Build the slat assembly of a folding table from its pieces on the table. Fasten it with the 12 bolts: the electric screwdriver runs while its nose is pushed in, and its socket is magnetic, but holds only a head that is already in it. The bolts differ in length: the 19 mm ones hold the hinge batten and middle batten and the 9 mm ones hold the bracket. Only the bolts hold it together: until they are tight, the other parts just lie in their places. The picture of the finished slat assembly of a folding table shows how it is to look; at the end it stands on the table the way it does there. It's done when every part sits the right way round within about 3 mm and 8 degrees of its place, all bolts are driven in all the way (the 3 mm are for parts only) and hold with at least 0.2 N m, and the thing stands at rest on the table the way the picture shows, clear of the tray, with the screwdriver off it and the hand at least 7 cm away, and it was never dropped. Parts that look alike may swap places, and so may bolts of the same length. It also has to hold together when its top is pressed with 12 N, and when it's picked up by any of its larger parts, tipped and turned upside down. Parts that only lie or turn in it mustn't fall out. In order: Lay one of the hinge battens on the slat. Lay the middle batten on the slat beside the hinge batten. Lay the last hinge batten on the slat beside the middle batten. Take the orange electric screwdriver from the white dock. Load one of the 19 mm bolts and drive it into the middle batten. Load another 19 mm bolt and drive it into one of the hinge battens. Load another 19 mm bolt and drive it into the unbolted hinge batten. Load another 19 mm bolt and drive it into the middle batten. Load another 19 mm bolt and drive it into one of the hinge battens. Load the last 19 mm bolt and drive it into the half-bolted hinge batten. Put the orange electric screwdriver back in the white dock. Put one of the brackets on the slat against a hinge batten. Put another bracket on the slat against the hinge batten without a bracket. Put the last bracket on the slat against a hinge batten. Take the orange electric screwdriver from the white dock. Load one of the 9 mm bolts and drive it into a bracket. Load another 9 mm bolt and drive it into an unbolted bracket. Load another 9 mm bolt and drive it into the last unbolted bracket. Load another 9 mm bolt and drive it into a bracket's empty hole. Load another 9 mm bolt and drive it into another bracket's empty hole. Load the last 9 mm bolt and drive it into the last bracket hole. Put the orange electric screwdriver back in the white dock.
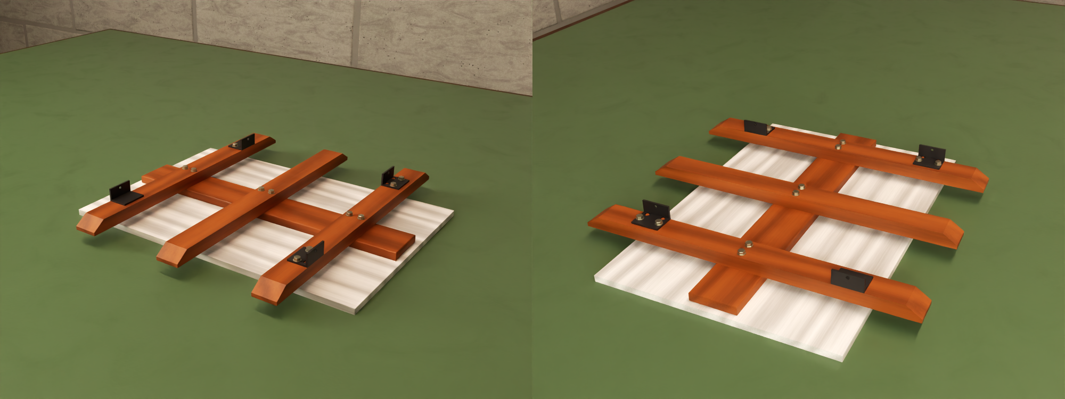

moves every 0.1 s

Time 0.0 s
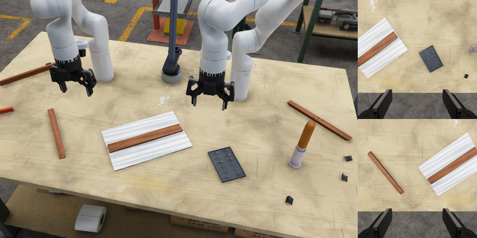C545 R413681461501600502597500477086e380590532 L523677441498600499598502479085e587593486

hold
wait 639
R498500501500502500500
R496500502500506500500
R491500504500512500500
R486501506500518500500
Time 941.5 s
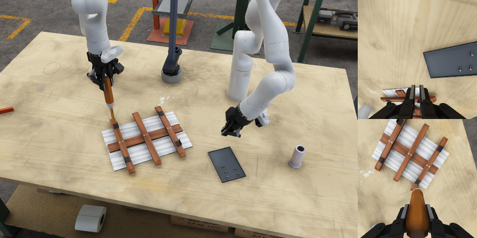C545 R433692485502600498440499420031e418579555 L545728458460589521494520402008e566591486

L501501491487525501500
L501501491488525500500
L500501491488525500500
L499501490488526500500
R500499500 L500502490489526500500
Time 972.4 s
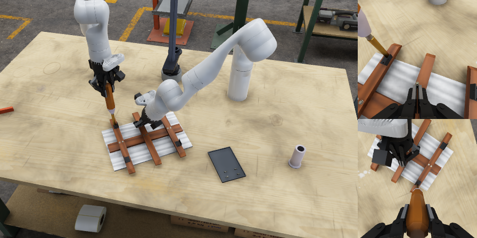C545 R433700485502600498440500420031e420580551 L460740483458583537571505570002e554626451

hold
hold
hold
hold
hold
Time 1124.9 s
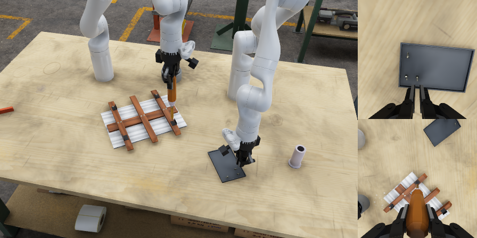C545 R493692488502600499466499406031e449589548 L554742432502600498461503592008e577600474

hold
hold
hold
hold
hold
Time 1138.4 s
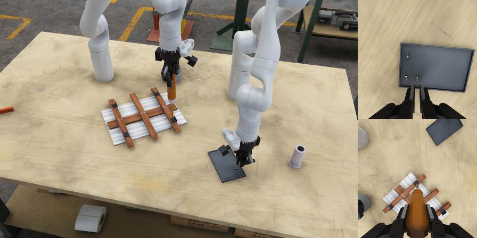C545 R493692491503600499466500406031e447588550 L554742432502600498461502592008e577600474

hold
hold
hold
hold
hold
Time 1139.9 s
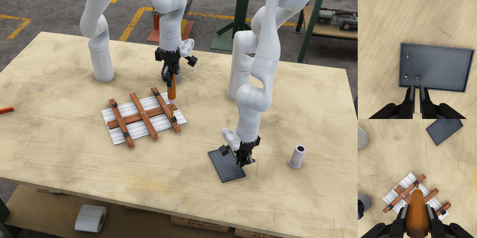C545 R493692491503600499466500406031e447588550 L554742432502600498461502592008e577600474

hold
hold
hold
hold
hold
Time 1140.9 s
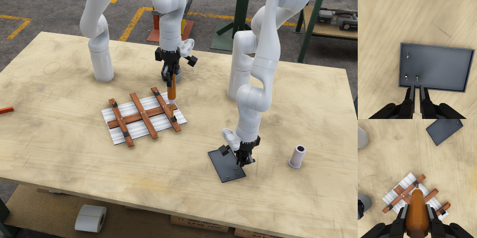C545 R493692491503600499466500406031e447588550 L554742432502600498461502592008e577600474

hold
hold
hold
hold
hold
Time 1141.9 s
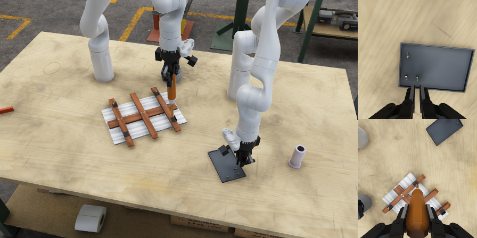C545 R493692491503600499466500406031e447588550 L554742432502600498461503592008e577600474

hold
hold
hold
hold
R500497500
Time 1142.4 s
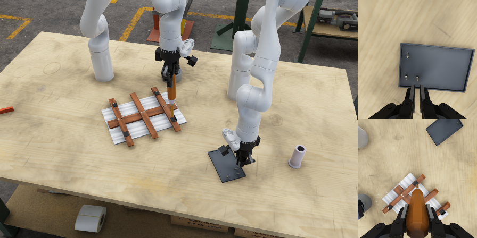C545 R493692490503600499466500406031e447588550 L554742432502600498461502592008e577600474

R500494500
R500490502
R500489505
R500493507
R500499507e501499506
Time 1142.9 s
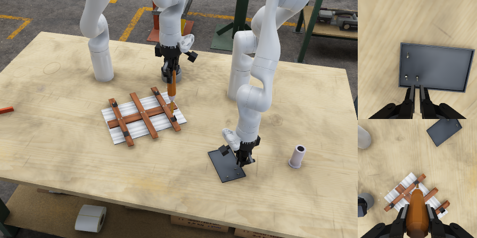C545 R493689492503600499466500406031e446587552 L554742432502600498461502592008e577600474

R500504505
R500507502
R499507500
R499505500
R500502500
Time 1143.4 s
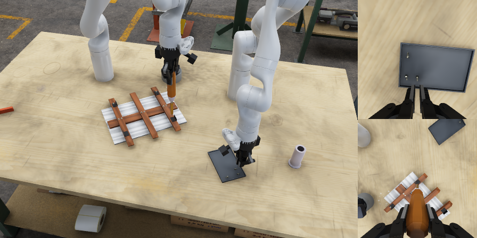C545 R492692494503600499466500406031e447587552 L554742432502600498461502592008e577600474

hold
hold
hold
hold
hold
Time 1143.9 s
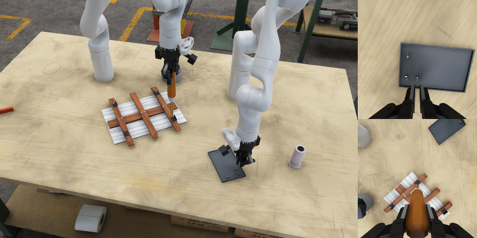C545 R493692494503600499466500406031e447587552 L554742432502600498461502592008e577600474

hold
hold
hold
hold
hold
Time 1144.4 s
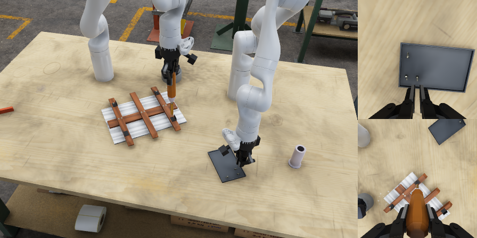C545 R493692494503600499466500406031e447587552 L554742432502600498461503592008e577600474

hold
hold
hold
hold
hold
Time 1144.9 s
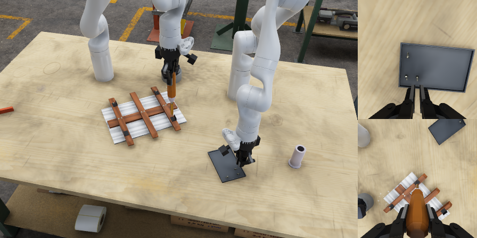C545 R493692494503600499466500406031e447587552 L554742432502600498461502592008e577600474

hold
hold
hold
hold
hold
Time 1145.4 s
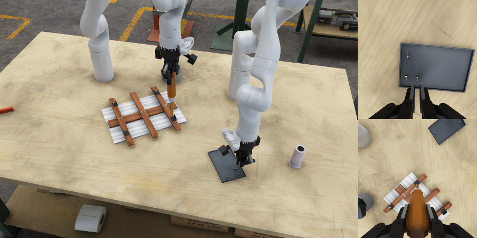C545 R493692494503600499466500406031e447587552 L554742432502600498461502592008e577600474

hold
hold
hold
hold
hold
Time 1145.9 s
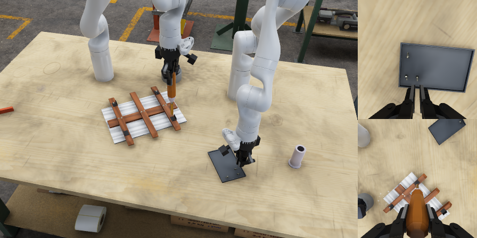C545 R493692494503600499466500406031e447587552 L554742432502600498461502592008e577600474

hold
hold
hold
hold
hold
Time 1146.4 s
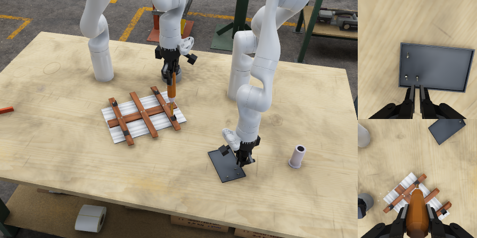C545 R493692494503600499466500406031e447587552 L554742432502600498461502592008e577600474

hold
hold
hold
hold
hold
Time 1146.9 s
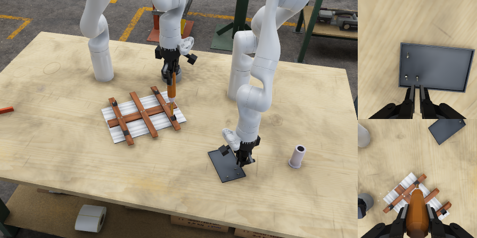C545 R493692494503600499466500406031e447587552 L554742432502600498461502592008e577600474

hold
hold
hold
hold
hold
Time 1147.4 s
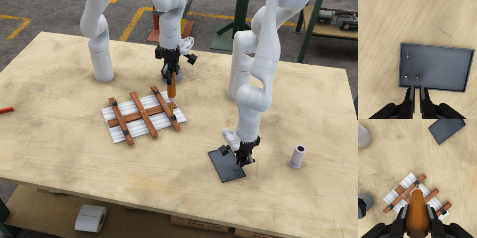C545 R493692494503600499466500406031e447587552 L554742432502600498461502592008e577600474

hold
hold
hold
hold
hold
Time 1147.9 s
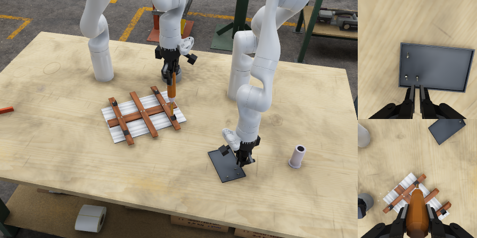C545 R493692494503600499466500406031e447587552 L554742432502600498461502592008e577600474

hold
hold
hold
hold
hold
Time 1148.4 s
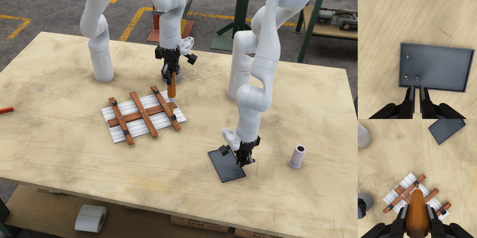C545 R493692494503600499466500406031e447587552 L554742432502600498461502592008e577600474

hold
hold
hold
hold
hold
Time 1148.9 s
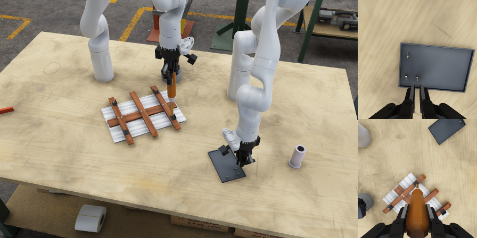C545 R493692494503600499466500406031e447587552 L554742432502600498461502592008e577600474

hold
hold
hold
hold
hold
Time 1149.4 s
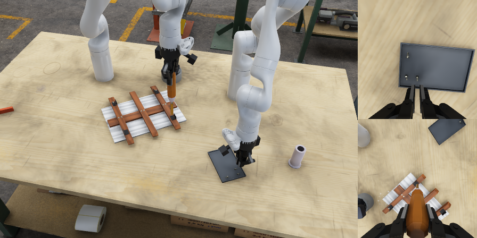C545 R493692494503600499466500406031e447587552 L554742432502600498461502592008e577600474

hold
hold
hold
hold
hold
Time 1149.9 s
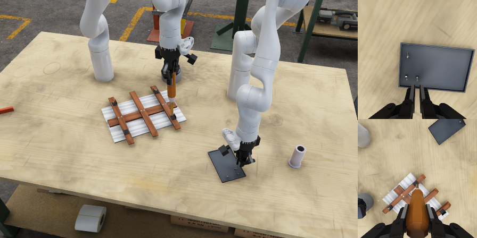C545 R493692494503600499466500406031e447587552 L554742432502600498461502592008e577600474

hold
hold
hold
hold
hold
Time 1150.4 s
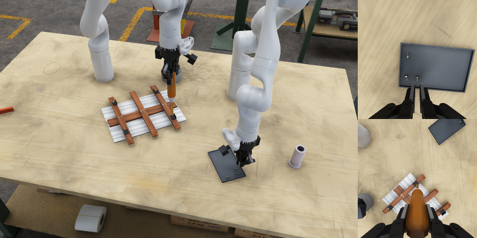C545 R493692494503600499466500406031e447587552 L554742432502600498461502592008e577600474

hold
hold
hold
hold
hold
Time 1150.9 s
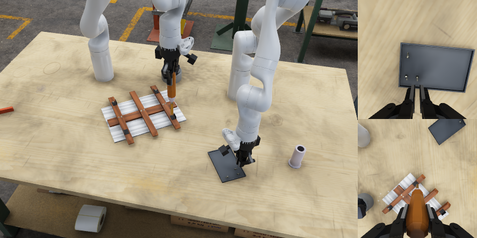C545 R493692494503600499466500406031e447587552 L554742432502600498461502592008e577600474

hold
hold
hold
hold
hold
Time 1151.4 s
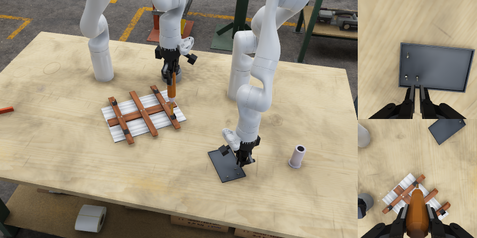C545 R493692494503600499466500406031e447587552 L554742432502600498461502592008e577600474

hold
hold
hold
hold
hold
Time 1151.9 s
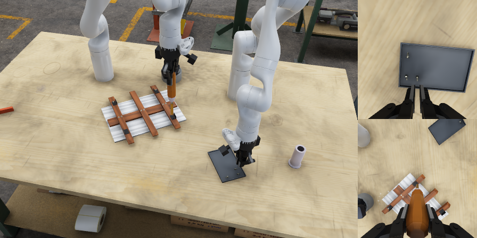C545 R493692494503600499466500406031e447587552 L554742432502600498461502592008e577600474

hold
hold
hold
hold
hold
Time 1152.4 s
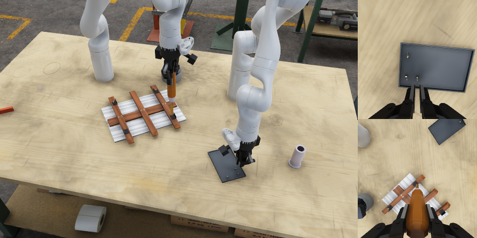C545 R493692494503600499466500406031e447587552 L554742432502600498461502592008e577600474

hold
hold
hold
hold
hold
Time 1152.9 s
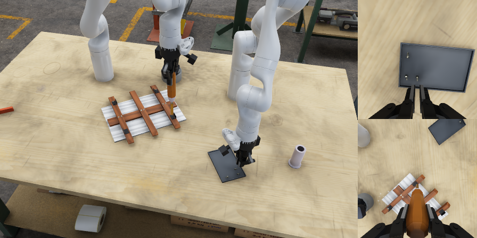C545 R493692494503600499466500406031e447587552 L554742432502600498461503592008e577600474

hold
hold
hold
hold
hold
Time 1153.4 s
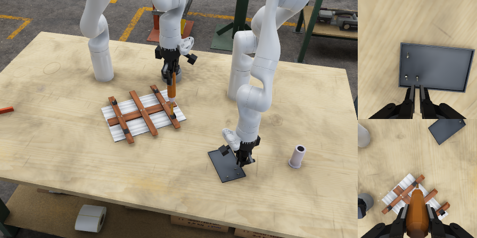C545 R493692494503600499466500406031e447587552 L554742432502600498461502592008e577600474

hold
hold
hold
hold
hold
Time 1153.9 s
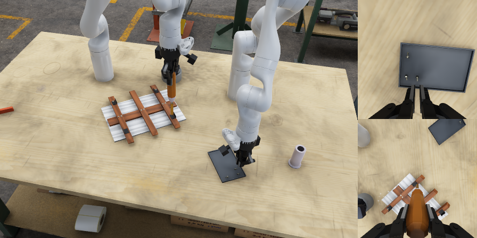C545 R493692494503600499466500406031e447587552 L554742432502600498461502592008e577600474

hold
hold
hold
hold
hold
